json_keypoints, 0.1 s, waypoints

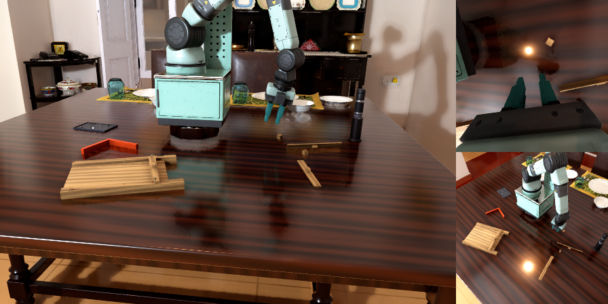R 103 305 97, -19 -23 -95, -11 97 -21, 30. Camera 1436 313 429, -94 -12 -33, -13 99 1
{"arm": {"points": [125.6, 332.1, 211.7, 105.2, 280.5, 102.4, 99.9, 329.3, 91.9]}}

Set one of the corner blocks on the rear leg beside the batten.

{"arm": {"points": [75.0, 361.0, 192.2, 66.6, 310.1, 81.0, 37.3, 350.5, 76.0]}}
